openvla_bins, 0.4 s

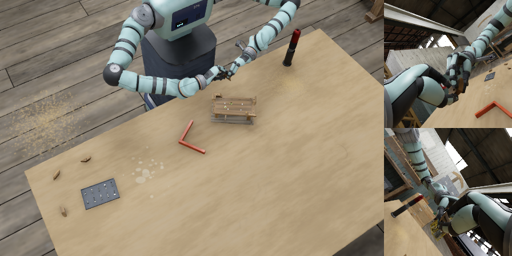R 142 -229 1587, 73 8 67, 49 -75 -45, 5, tips 13 27 104, 13 50 105, 6 38 52. L 161 -224 1585, -52 78 35, 31 -22 93, 5, tips 12 -27 104, 14 -52 105, 6 -38 53. Base. Camera 1492, 0 -52 -86

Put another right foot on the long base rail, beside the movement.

128 128 128 128 128 128 39 128 123 128 128 133 128 128 127 130 128 128 128 128 128 128 0 128 128 128 128 128 128 128 128 128 128 128 128
